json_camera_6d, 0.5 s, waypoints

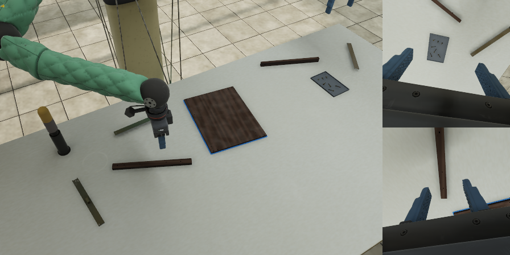R -105 36 1057, 1 65 76, -26 -73 63, 56. L 603 -492 1262, 1 65 76, 88 -36 30, 110. Base. Camera 966, -1 -65 -76
{"right": {"position": [-0.105, 0.036, 1.057], "rotation": [-0.966, 0.200, -0.162, -0.257, -0.731, 0.633], "gripper": 0.056}, "left": {"position": [0.603, -0.492, 1.262], "rotation": [-0.473, -0.664, 0.579, 0.881, -0.363, 0.304], "gripper": 0.110}, "base": [0.000, 0.000, 0.000]}

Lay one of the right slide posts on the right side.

{"right": {"position": [-0.120, 0.068, 1.073], "rotation": [-0.996, 0.070, -0.048, -0.084, -0.753, 0.652], "gripper": 0.056}, "left": {"position": [0.603, -0.492, 1.262], "rotation": [-0.473, -0.664, 0.579, 0.881, -0.362, 0.304], "gripper": 0.110}, "base": [0.000, 0.000, 0.000]}
